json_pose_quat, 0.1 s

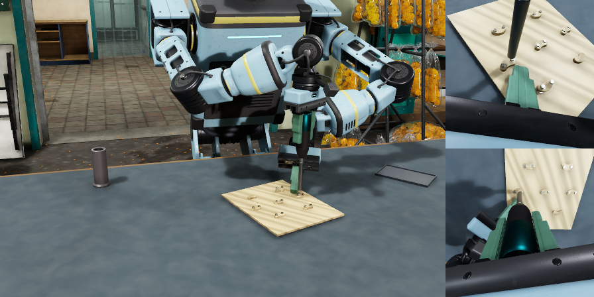R 529 11 173, -1 0 -100, 50 -86 0, 35. L 500 9 22, 71 -40 -58, -50 -87 0, 0. Base. Camera 1534 -445 513, -92 23 -32, 24 97 0
{"right": {"position": [0.529, 0.011, 0.173], "rotation": [0.000, 0.966, 0.260, -0.004], "gripper": 0.035}, "left": {"position": [0.500, 0.009, 0.022], "rotation": [0.117, 0.858, -0.229, 0.444], "gripper": 0.000}, "base": [0.000, 0.000, 0.000]}

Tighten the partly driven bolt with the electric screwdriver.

{"right": {"position": [0.531, 0.007, 0.172], "rotation": [0.000, 0.966, 0.260, -0.006], "gripper": 0.025}, "left": {"position": [0.500, 0.010, 0.016], "rotation": [0.116, 0.861, -0.229, 0.438]}}
